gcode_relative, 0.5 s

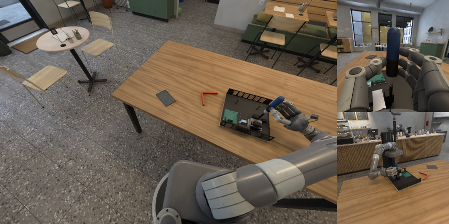R 576 -347 172, 49 85 18, 87 -49 -1, 26, tips 0 -26 176, 30 22 177, 0 23 177, -30 23 178. Base. Head 12 56. Camera 10 171 788, 55 12 -83, 21 -98 0

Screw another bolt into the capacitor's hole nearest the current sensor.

G91 G1 X0.0 Y0.0 Z0.0 A0.0 B0.0 C0.0 S10.7
